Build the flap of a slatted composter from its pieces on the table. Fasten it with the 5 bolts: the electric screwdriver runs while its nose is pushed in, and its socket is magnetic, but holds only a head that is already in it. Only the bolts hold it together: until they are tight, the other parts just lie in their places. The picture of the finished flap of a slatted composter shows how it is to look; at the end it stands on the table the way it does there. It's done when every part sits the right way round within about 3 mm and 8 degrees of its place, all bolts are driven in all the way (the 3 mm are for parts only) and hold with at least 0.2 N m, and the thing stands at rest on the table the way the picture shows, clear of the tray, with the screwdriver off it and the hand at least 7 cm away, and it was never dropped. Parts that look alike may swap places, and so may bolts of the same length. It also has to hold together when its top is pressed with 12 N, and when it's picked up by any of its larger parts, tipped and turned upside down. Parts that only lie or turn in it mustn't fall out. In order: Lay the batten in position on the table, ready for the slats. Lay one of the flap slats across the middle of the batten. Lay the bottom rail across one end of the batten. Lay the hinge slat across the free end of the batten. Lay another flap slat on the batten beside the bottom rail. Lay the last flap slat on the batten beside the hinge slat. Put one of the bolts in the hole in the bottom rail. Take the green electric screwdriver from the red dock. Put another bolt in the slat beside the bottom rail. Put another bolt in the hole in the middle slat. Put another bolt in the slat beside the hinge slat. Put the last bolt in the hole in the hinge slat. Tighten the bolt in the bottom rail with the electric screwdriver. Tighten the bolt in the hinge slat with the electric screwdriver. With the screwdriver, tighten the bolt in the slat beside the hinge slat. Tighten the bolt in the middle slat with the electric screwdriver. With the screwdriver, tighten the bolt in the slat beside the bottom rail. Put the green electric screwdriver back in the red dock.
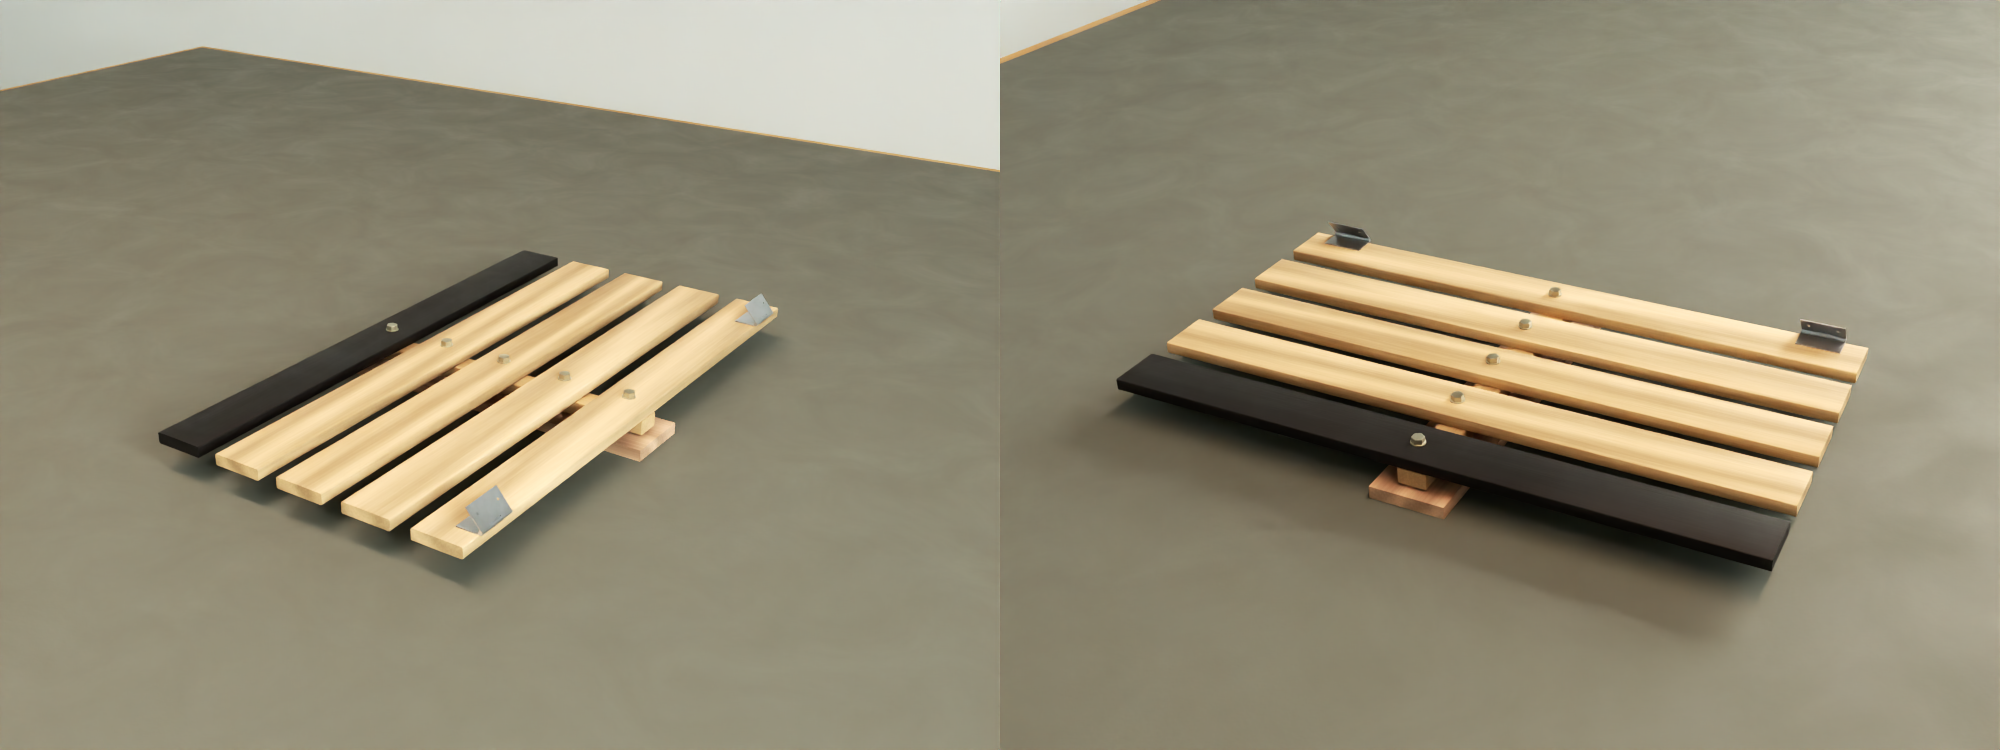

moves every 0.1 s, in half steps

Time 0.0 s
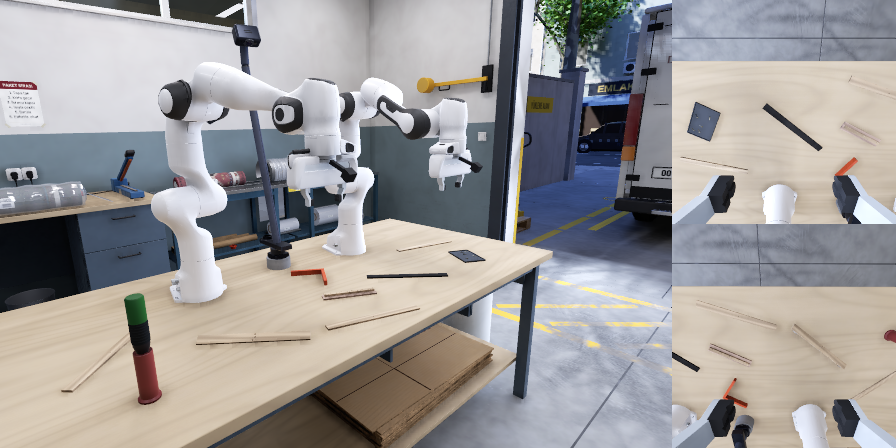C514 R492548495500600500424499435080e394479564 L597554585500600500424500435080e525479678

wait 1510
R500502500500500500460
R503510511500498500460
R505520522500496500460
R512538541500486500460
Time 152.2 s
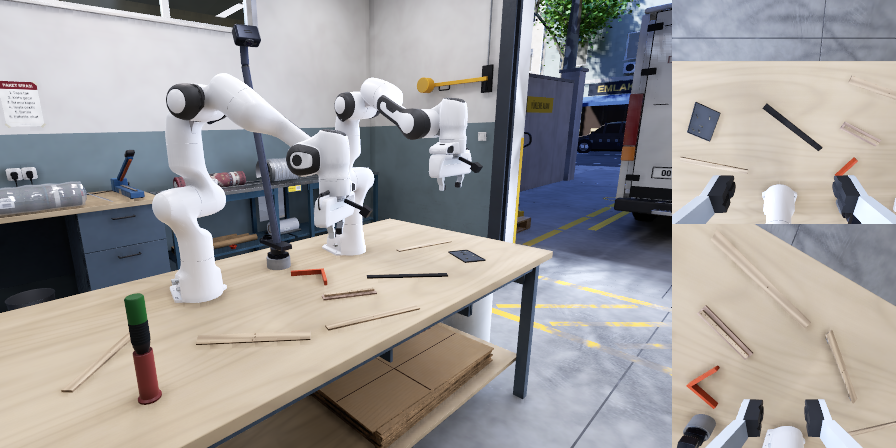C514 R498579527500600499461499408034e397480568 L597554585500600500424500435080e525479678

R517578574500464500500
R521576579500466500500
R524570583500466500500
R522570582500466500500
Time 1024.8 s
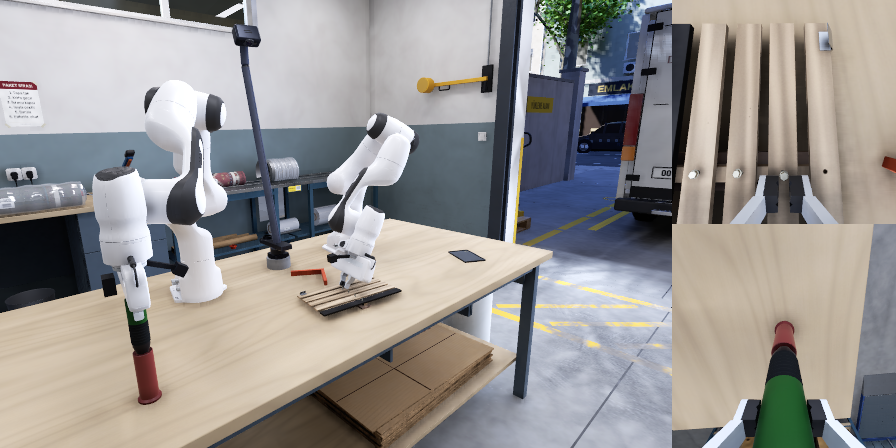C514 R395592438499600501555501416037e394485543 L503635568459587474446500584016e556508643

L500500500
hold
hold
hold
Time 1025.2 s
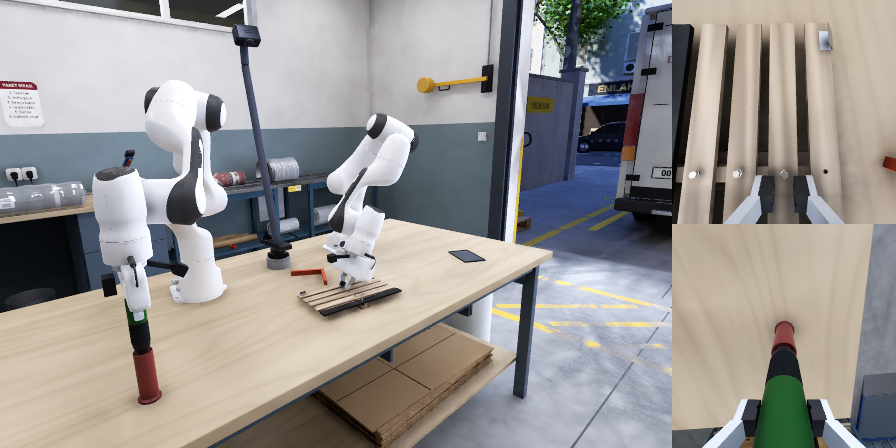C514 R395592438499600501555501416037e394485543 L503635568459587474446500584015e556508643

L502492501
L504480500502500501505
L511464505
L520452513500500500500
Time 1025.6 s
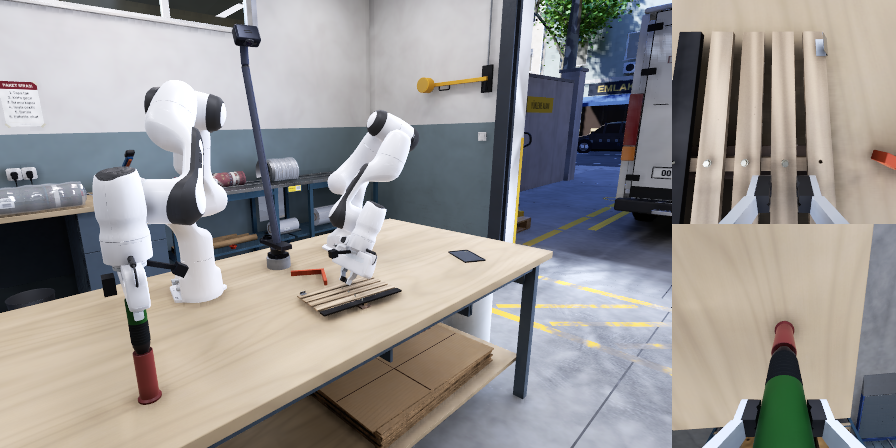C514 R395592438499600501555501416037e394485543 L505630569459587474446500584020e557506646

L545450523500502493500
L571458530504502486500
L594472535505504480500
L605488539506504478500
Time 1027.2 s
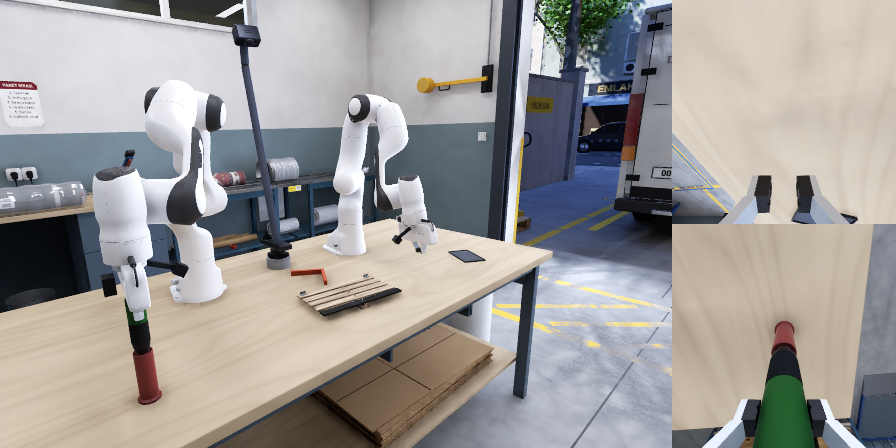C514 R395592438499600501555501416037e394485543 L580619610519598496461511592020e538482674

L586498582512502477500
L585502583512502477500
L585506583513504475500
L582506584513504475500
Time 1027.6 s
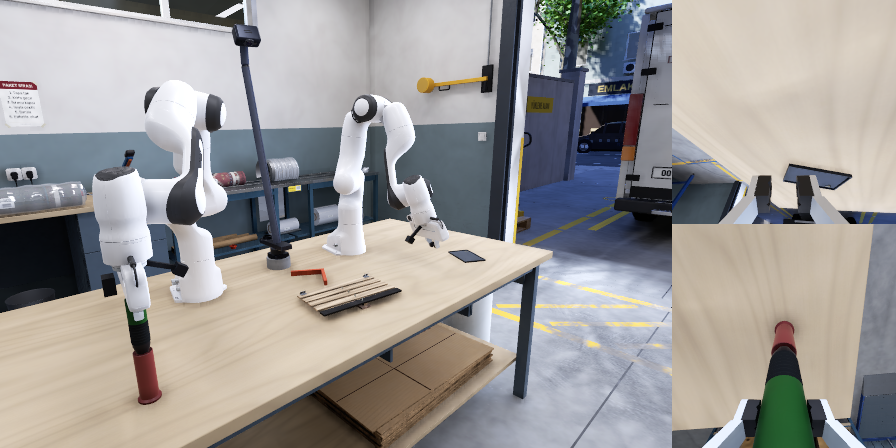C514 R395592438499600501555501416037e394485543 L598619627536593504465510593020e541482678

L580506583512504477500
L578506583514504478500
L576506587515504476500
L575502589515502476500
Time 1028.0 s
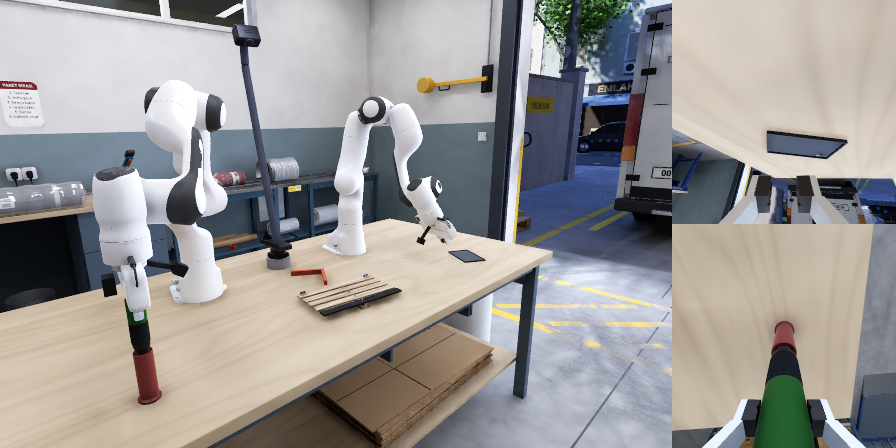C514 R395592438499600501555501416037e393485543 L614620645551585510470507595020e546484681

L576502587515502476500
L574506586515502476500
L572512582514502478500
L570522581514502478500e545522519
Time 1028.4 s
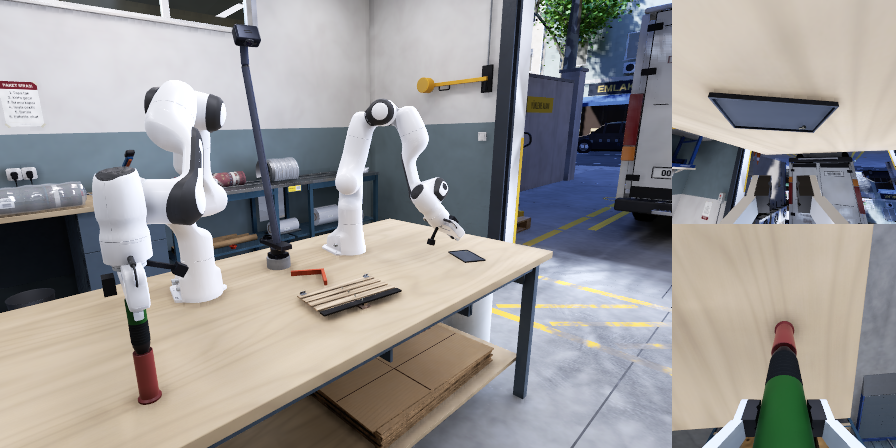C514 R395592438499600501555501416037e393485543 L630622663564575517472503596020e552486683

L564532571512502484500
L556538554506502490500
L541538532503500495500
L526536519
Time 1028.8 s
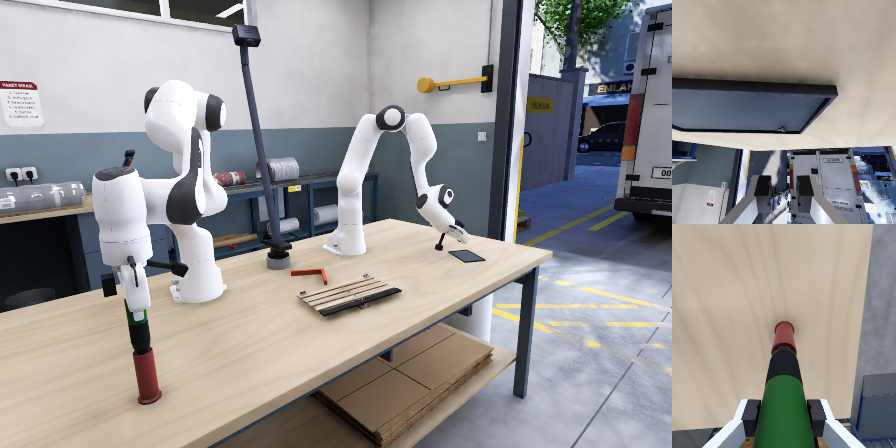C514 R395592438499600501555501416037e393485543 L640629673569569519473500596020e563493686

L512526507
L503512502
hold
hold
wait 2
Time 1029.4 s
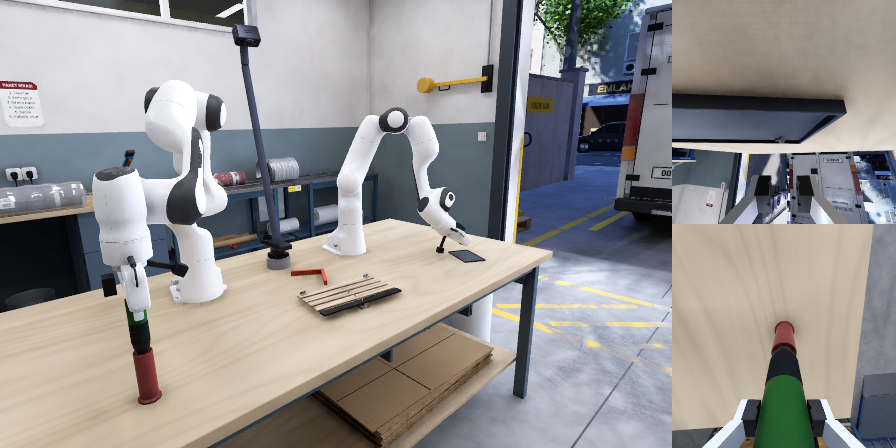C514 R395592438499600501555501416037e394485543 L641632673569569520473500596020e566495687

hold
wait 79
L500500500500500500494
L502502501500504500500
L503504502499510502500
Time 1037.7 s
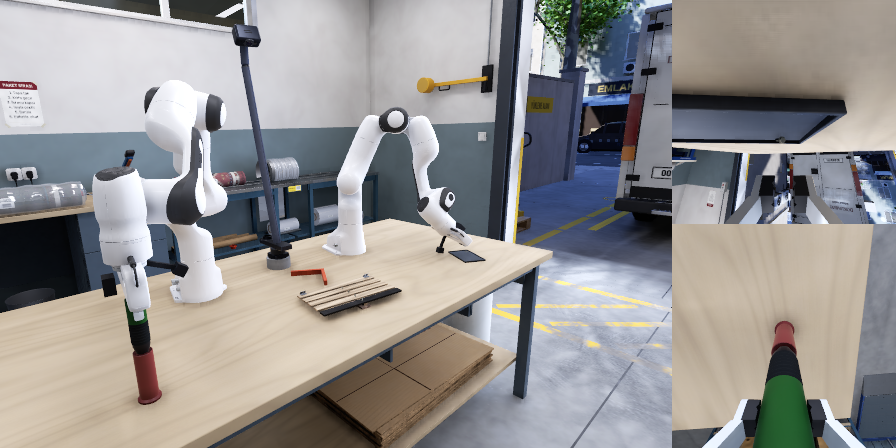C514 R395592438499600501555501416037e394485543 L641632673570569519474500596014e566495687

L504508500501520503500
L507510500501530503500
L504510500499528502500
L505506503499522502500
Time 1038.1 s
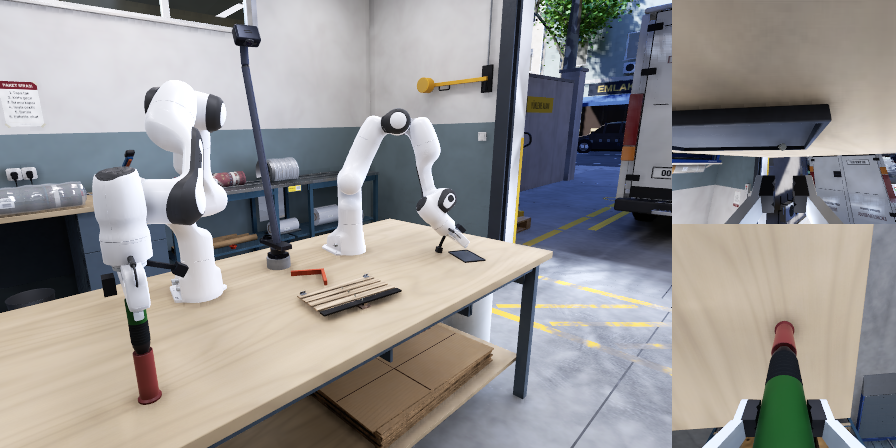C514 R395592438499600501555501416037e394485543 L642634674571570507490500600014e568497689

L503506499499518502500
L502510501502516501500e510510544
L497512501500516500500e512518595
L499508502500516500500e508530635
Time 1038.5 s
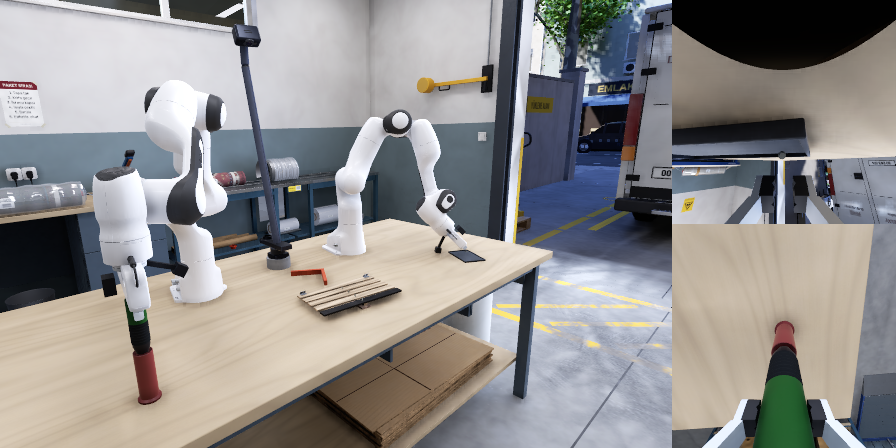C514 R395592438499600501555501416037e394485543 L642636674570571499503499600014e570499699

L503504499498518499500e499542653
L507500500497518498500e491556655
L506500501497516498500e482568647
L504500500497518498500e475580640
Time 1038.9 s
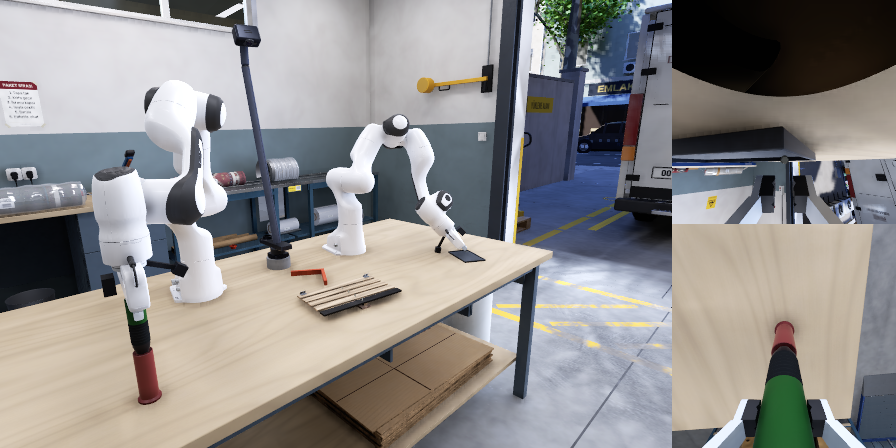C514 R395592438499600501555501416037e393485543 L643636673569571490515499599014e569509727

L504506500496520495500e465604643
L506510501496520495500e461612627
L506512501e475582579
L504510498
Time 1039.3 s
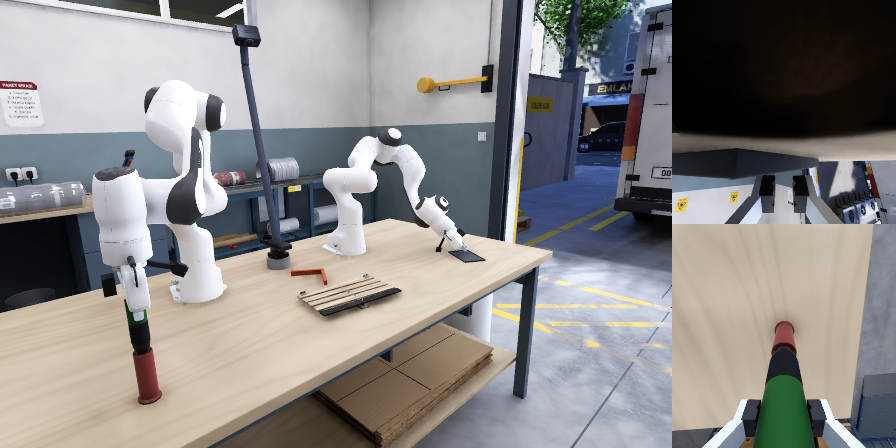C514 R395592438499600501555501416037e393485543 L644638673569570481527499596014e563527749

L502508497
R501500498 L500506500498500499500e496516510
hold
hold
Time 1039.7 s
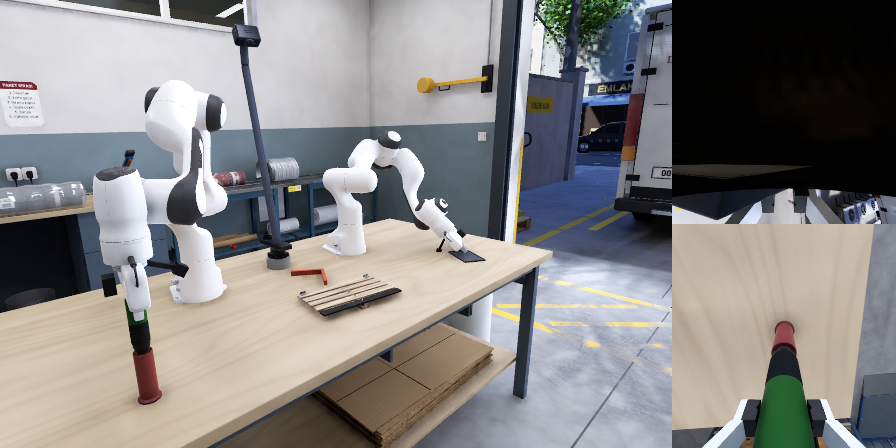C514 R395592438499600501555501416037e394485543 L644639674569570481527500596014e563530751

L501500498
L500500500500500500486
hold
hold
hold
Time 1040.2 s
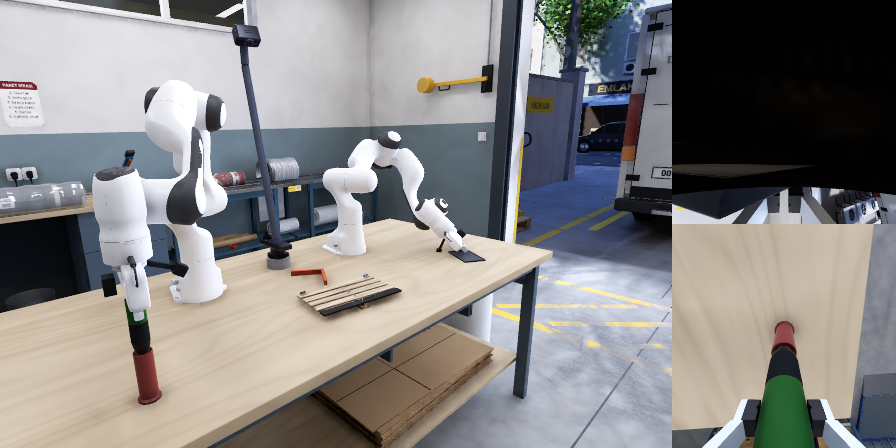C514 R395592438499600501555501416037e394485543 L644639673569569480527500596007e563530751

hold
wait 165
L500494500
L500480500
L497462493
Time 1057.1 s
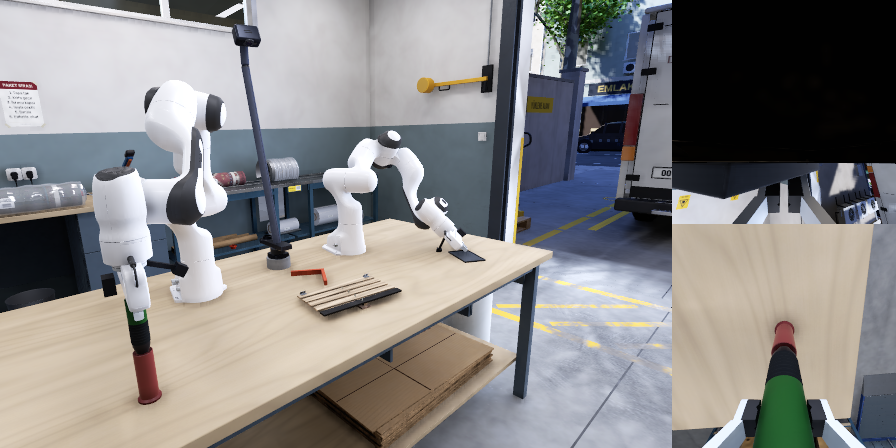C514 R395592438499600501555501416037e394485543 L644638673569569480527500596007e562528751

L487446483501500503500
L469444462500498512500e488434467
L449452442501496522500
L431468425501494529500
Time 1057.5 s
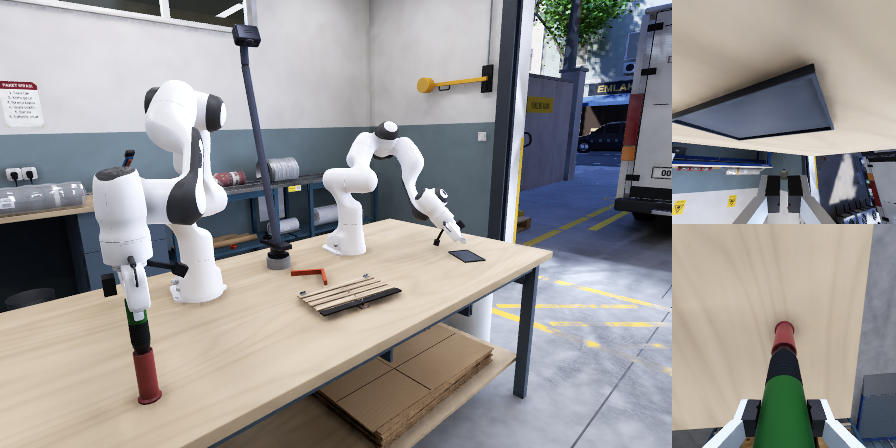C514 R395592438499600501555501416037e394485543 L638627666564575482525502597007e560515744

L421482416501494533500e510434424
L418494416501492536500e511450429
L417496418503492537500
L415496421504492535500e507464436
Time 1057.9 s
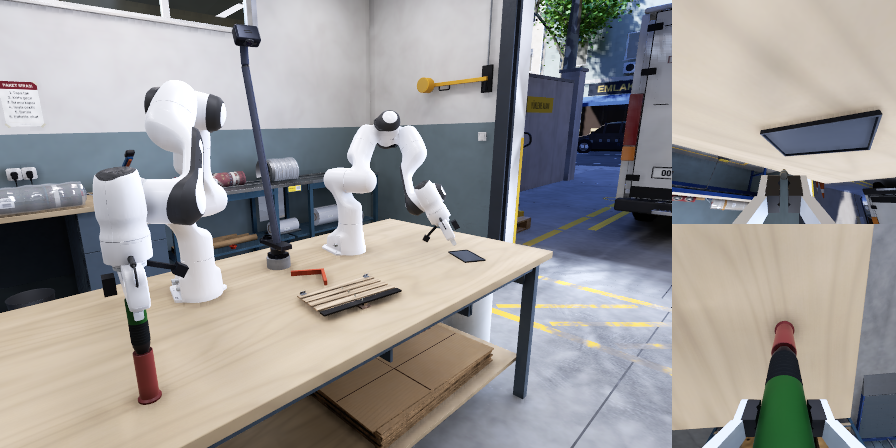C514 R395592438499600501555501416037e394485543 L622624649544588486518507598007e562503729

L410494425504492535500
L407496430504490535500e503482462
L403498433504490535500
L401500439504490535500e515504483
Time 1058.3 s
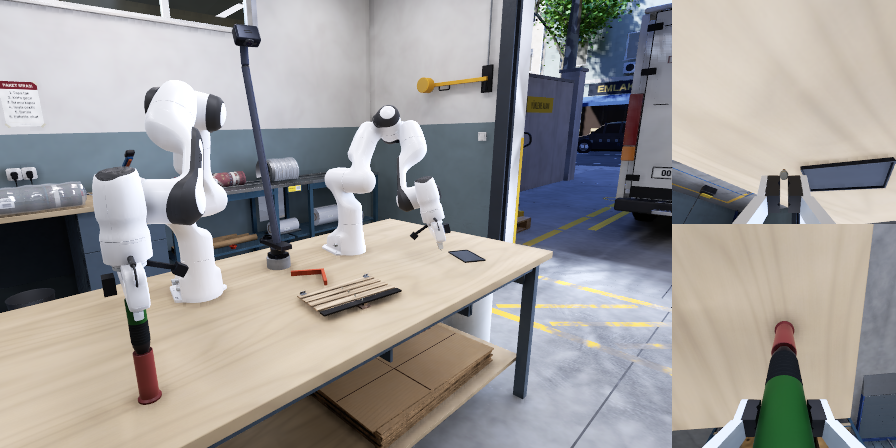C514 R395592438499600501555501416037e394485543 L603624634522597491509507599007e563499719

L399498442506490536500
L400496445507490535500
L396496445507490535500e532524487
L394498444508492533500
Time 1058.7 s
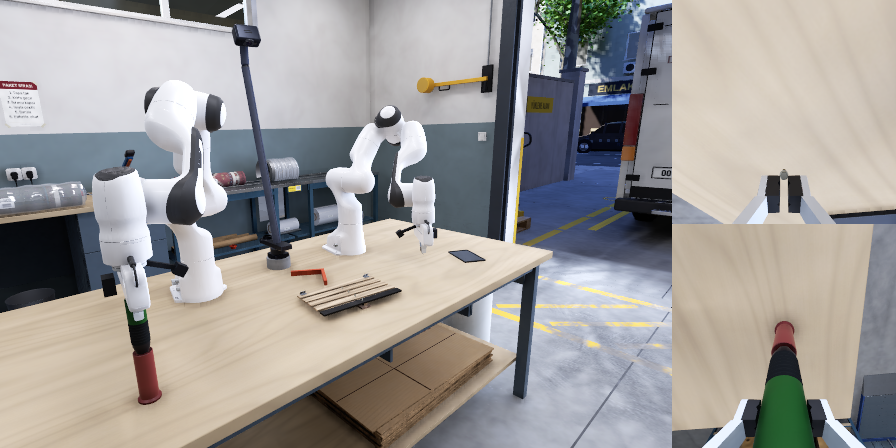C514 R395592438499600501555501416037e393485543 L581623623498600496500504600007e568501716

L396500440505492529500
L400498438505494519500
L400496441503498511500
L399494440e518504436
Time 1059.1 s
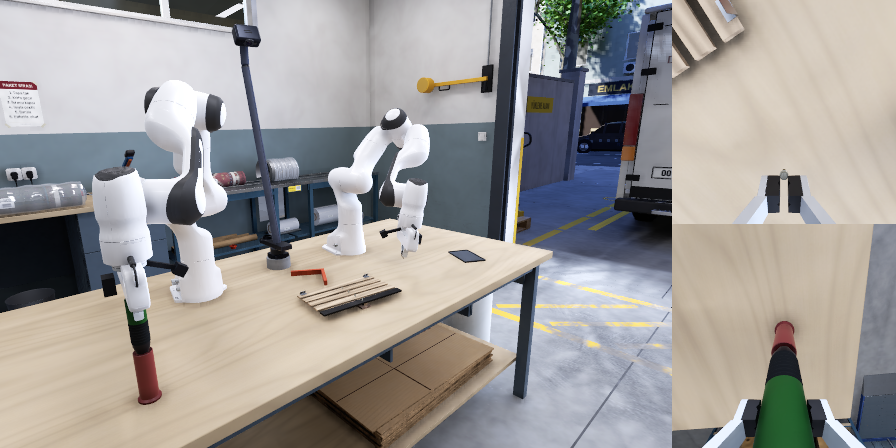C514 R395592438499600501555501416037e393485543 L560623610483599500496499600007e575505706

L399494440
L400492438
L399490440
L399492442
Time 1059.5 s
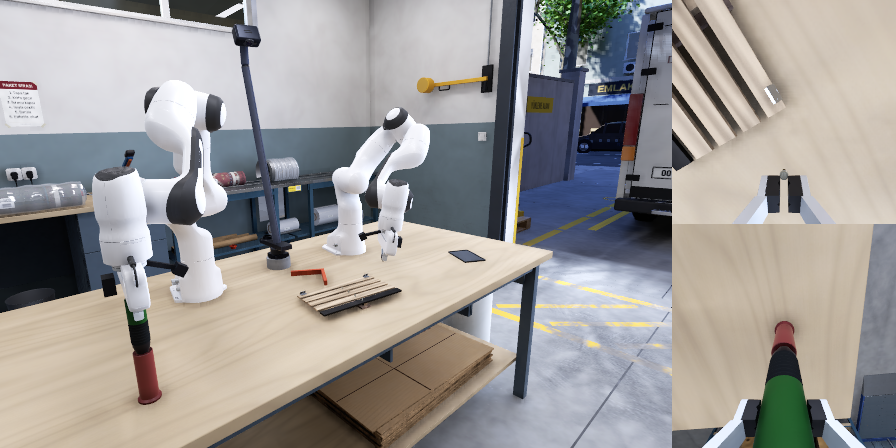C514 R395592438499600501555501416037e393485543 L539621598483598500496499600007e576505690

L401492443e494506419
L403494444
L400496445
L397500446
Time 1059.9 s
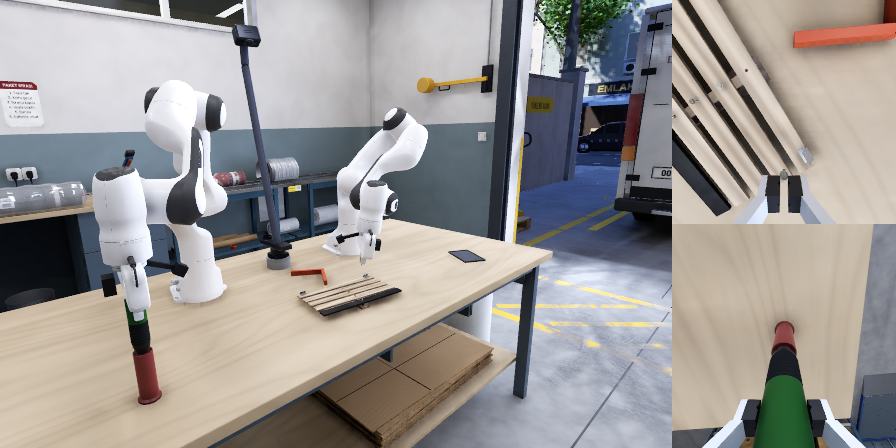C514 R395592438499600501555501416037e393485543 L518620586482598500496499600007e574506672

L400502445e475516411
L413514451
L434532462
L459544475
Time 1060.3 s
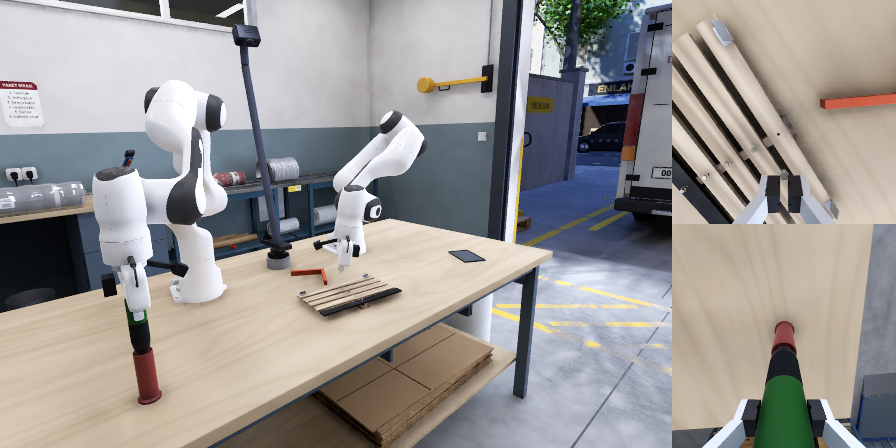C514 R395592438499600501555501416037e394485543 L500623576483598501496499600007e568510654

L484546488
L499536497
L503520502
hold
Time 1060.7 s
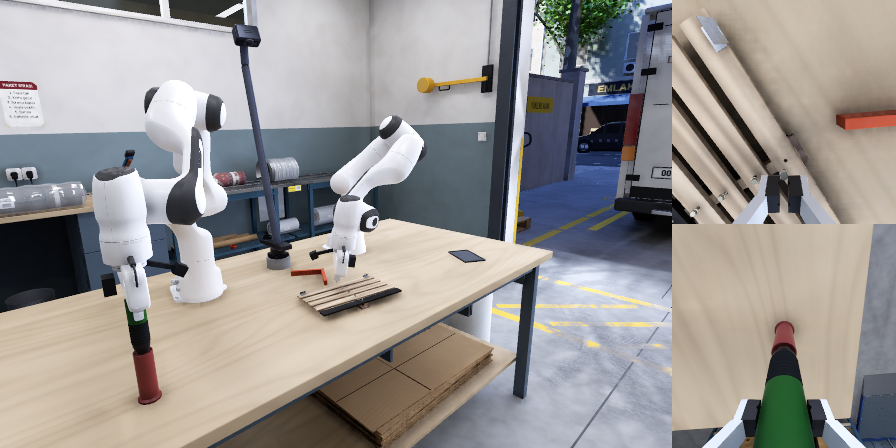C514 R395592438499600501555501416037e393485543 L498631575482598500496500600007e567514648

hold
hold
hold
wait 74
L500504500
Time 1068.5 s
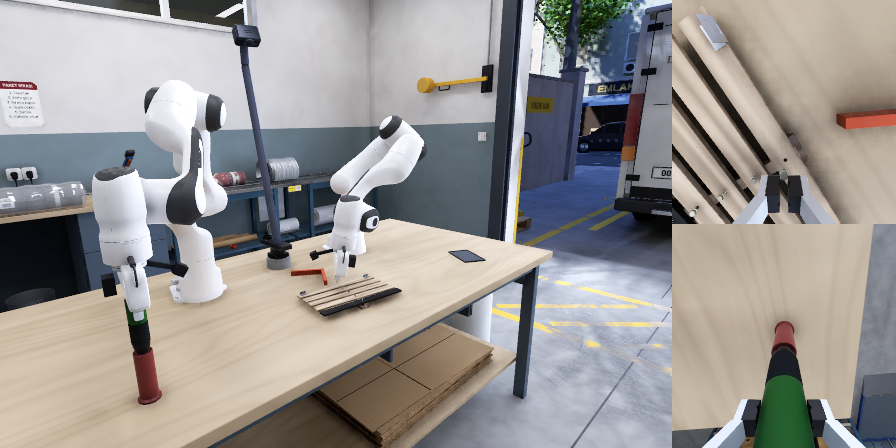C514 R395592438499600501555501416037e393485543 L498631575482598500496500600007e567514648

L500510500
L500514500
L500512500
L500508500
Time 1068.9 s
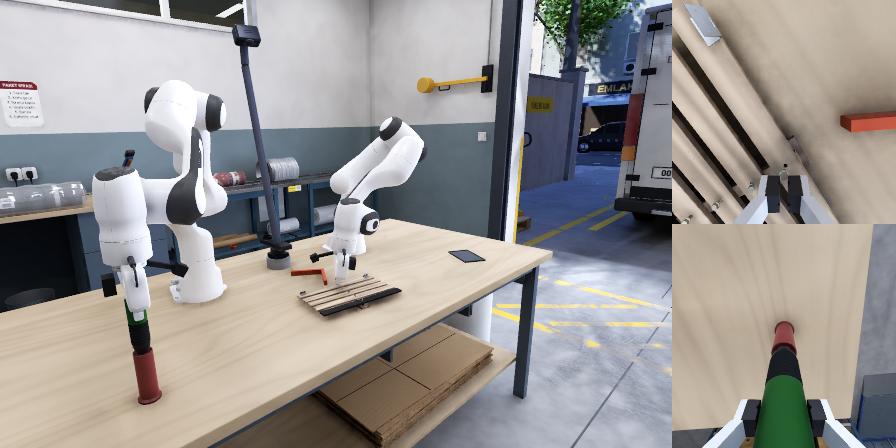C514 R395592438499600501555501416037e393485543 L498633575482598500496500600007e567515647

L500506500e504508498
L500506500
L500506500
L498504499500500504500
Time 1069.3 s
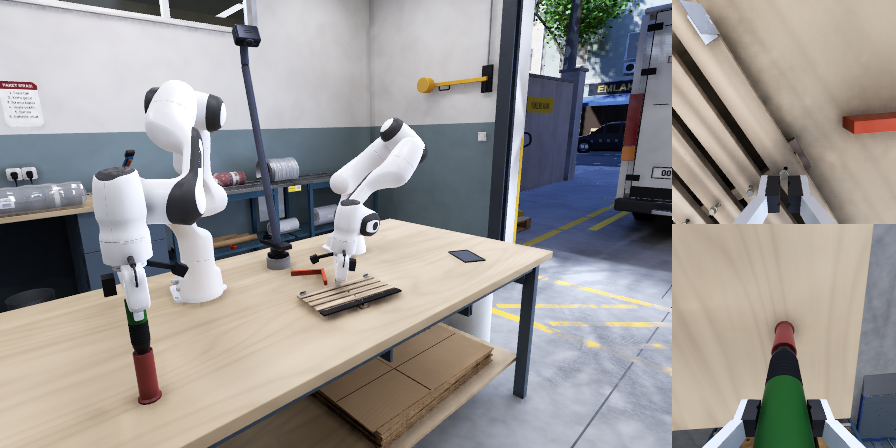C514 R395592438499600501555501416037e393485543 L498634575482598500496500600007e568516647

L498504499499500509500
L499504502499500516500
L499504502498500522500
L501506503499498528500
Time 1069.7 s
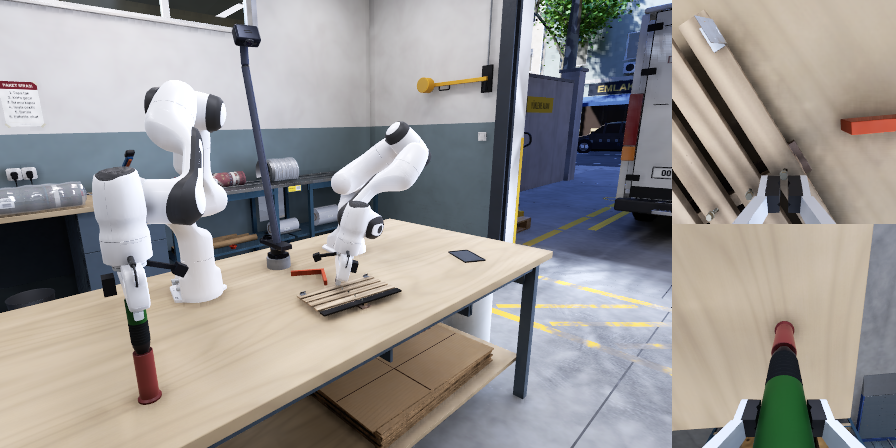C514 R395592438499600501555501416037e394485543 L498634575470595499496500600007e573520649

L502504501500498531500
L502504501498500529500
L502500501499500525500
L500500500499500516500
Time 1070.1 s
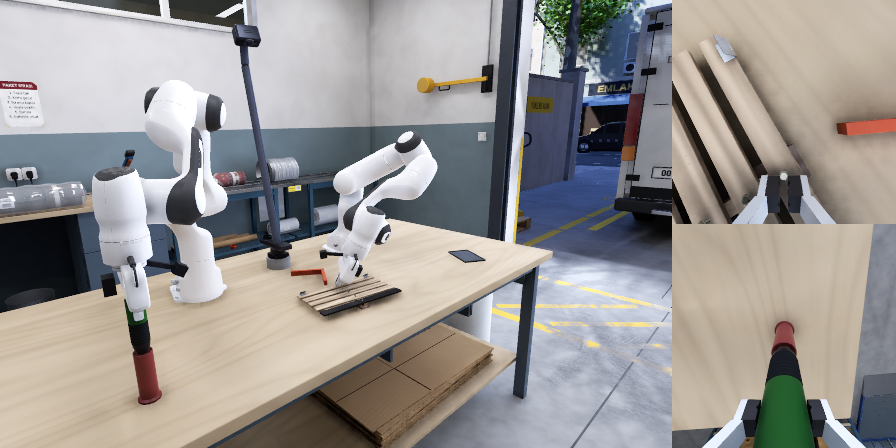C514 R395592438499600501555501416037e393485543 L498635575453588498496500600007e582531655

hold
L500500500501500503500
hold
hold
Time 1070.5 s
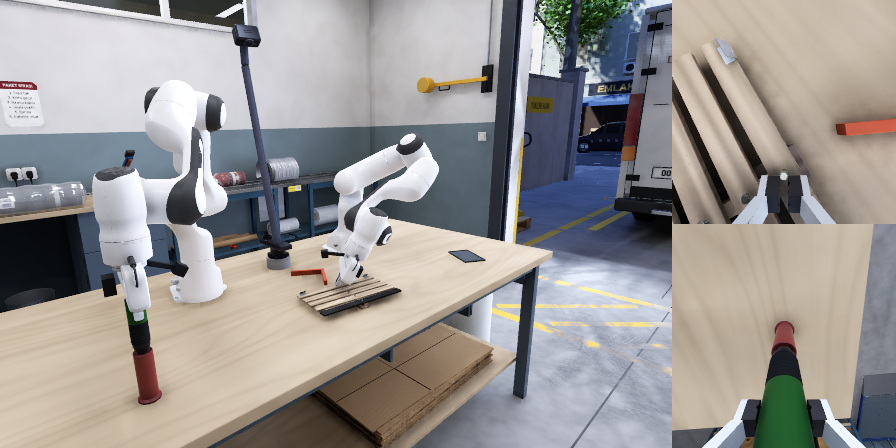C514 R395592438499600501555501416037e394485543 L498635575451587498496500600007e583533656

hold
hold
hold
hold
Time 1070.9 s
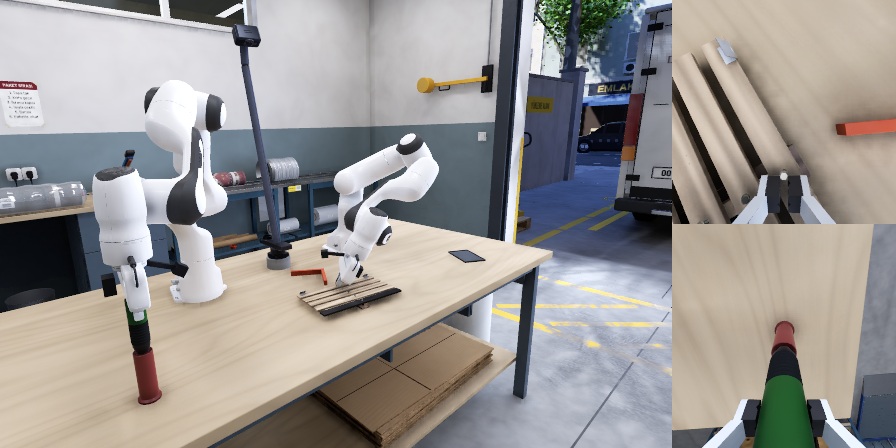C514 R395592438499600501555501416037e394485543 L498635575451587498496500600007e583533656

hold
hold
hold
hold
